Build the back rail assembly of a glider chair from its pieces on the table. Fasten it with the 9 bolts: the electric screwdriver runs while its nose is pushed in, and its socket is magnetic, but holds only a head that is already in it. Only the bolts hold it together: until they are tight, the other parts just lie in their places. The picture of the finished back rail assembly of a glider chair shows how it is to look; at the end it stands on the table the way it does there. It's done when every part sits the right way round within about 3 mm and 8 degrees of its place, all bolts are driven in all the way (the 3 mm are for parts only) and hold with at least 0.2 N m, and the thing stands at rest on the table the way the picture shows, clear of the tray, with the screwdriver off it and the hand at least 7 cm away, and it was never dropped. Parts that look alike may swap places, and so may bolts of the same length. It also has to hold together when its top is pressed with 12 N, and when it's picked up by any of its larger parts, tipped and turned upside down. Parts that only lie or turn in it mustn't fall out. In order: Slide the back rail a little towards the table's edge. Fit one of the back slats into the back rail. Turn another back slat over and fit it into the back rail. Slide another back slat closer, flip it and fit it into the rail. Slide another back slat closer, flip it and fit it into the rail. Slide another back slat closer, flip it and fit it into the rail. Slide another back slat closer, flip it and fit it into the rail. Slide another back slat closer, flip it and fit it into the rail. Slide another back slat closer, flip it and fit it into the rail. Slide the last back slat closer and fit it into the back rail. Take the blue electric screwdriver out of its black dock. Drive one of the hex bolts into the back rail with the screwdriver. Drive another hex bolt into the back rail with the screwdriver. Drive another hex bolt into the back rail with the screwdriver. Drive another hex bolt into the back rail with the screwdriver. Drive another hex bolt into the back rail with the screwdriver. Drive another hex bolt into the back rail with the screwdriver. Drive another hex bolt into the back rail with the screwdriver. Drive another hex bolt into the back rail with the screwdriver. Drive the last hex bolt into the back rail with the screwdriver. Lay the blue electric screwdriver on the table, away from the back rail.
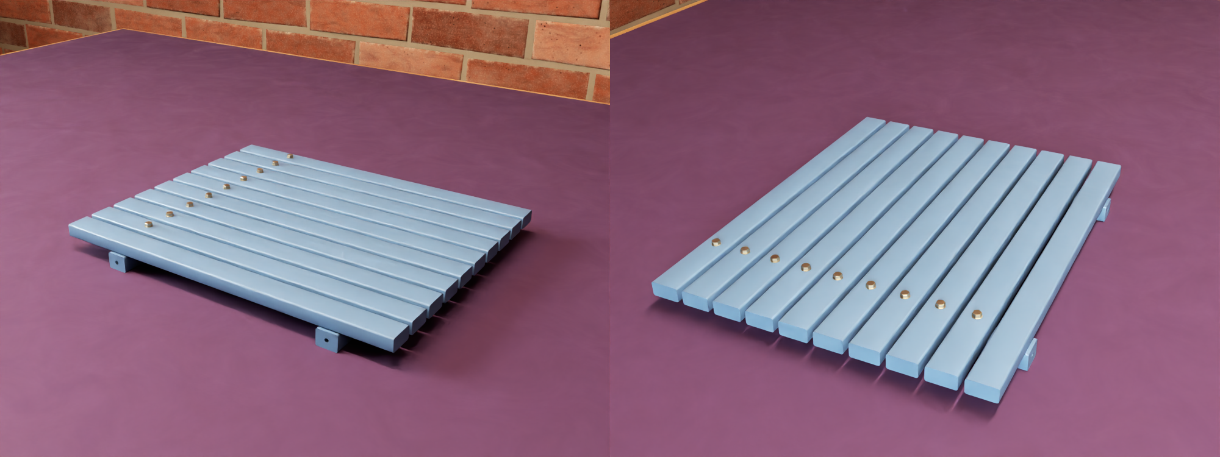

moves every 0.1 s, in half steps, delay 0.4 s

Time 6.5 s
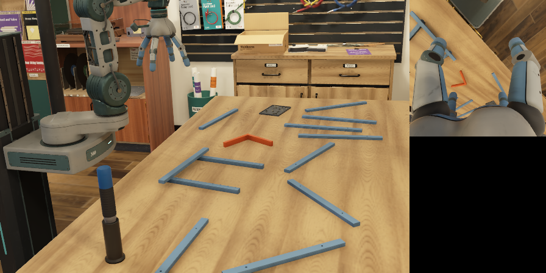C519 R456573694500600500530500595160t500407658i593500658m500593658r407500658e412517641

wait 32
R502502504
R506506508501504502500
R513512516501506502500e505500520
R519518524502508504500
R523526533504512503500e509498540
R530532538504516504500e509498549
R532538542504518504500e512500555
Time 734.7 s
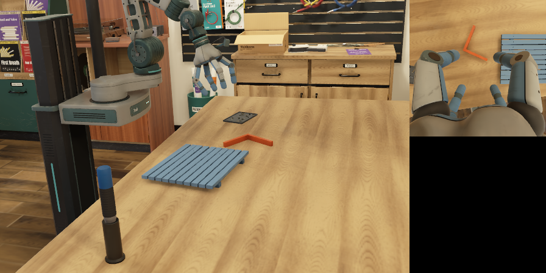C519 R505599699532593480409524466095t500439658i554500658m500554658r447500658e428504741

R450498406496518499500i501500500m500501500
R453496403496518499500
R453496405496518499500t500503500i497500500m500496500r504500500
R452496409496518499500t500507500i489500500m500489500r511500500
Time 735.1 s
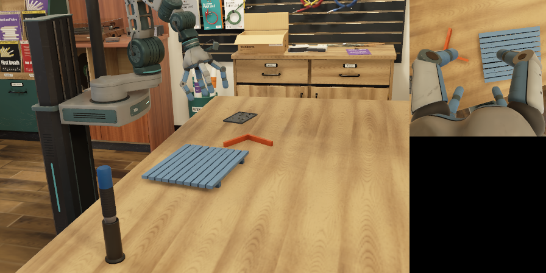C519 R495599680529592475406523477112t500434657i565500658m500565658r435500658e432503742

R452496409496516497500t500513499i479500498m500479498r521500498
R453496405496516497500t500521498i469500495m500469495r531500495
R452498407496518497500t500499500i503500500m500503500r497500500
R450498408496518497500t500497501i506500501m500506501r494500501
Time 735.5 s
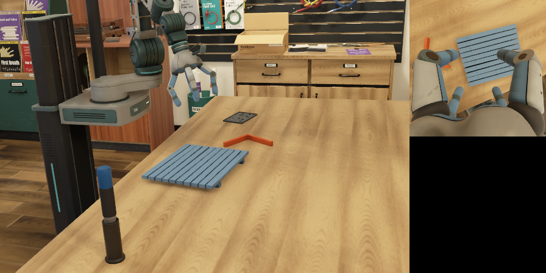C519 R485598659526591469403523489111t500435657i565500658m500565658r435500658e437503735

R450496408494518497500t500491501i516500502m500516502r484500502
R452496409494516497500t500501500i504500500m500504500r496500500
R454496409494516497500t500501500i502500500m500502500r498500500
R454496409494518497500i499500500m500499500r501500500
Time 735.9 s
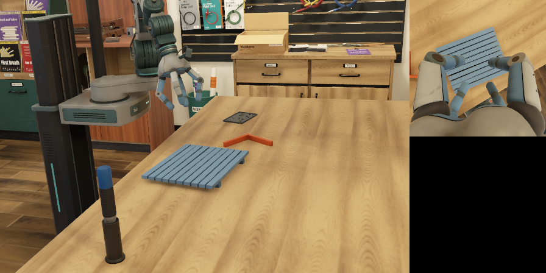C519 R475597640523590464403525500071t500452656i542500655m500542655r458500655e441503723

R454496407495518495500t500502500i496500500m500496500r504500500
R454496409495516495500t500506499i490500499m500490499r510500499
R454498407495516495500t500511498i483500497m500483497r517500497
R454498407495516495500t500516497i476500495m500476495r524500495e489520432
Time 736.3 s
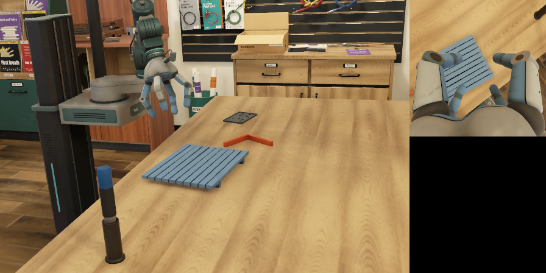C519 R464597620520589459404527511091t500445657i555500657m500555657r445500657e442504709

R452498407495516495500t500509499i488500498m500488498r512500498
R454496411495516495500t500497502i507500502m500507502r493500502
R452496409493516495500i514500504m500514504r486500504
R452498407493516495500t500497502i509500503m500509503r491500503
